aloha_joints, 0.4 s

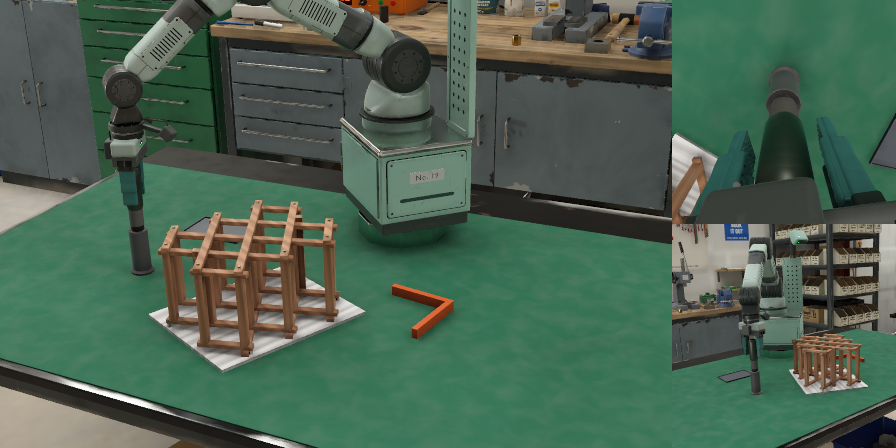R joints -3 51 -3 81 4 48 19, 576 -13 173, 2 1 -100, -34 -94 -1, 52. Camera 739 1894 896, -27 -88 -40, -95 31 -3
[-0.057, 0.885, -0.049, 1.411, 0.064, 0.838, 0.334, 0.56]

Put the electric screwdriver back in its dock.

[-0.059, 0.876, -0.050, 1.412, 0.063, 0.848, 0.336, 0.60]
